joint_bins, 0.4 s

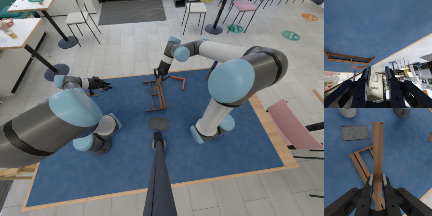R joints 15 9 105 98 60 34, 439 -54 190, -37 42 -83, 45 86 23, 18. L joints -35 -18 143 122 45 -97, 466 335 168, 38 -60 -71, 86 51 3, 34. Camera -99 -8 842, 43 -6 -90, -13 -99 0

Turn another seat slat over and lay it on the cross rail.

155 129 135 160 172 134 23 92 120 117 91 170 86 101
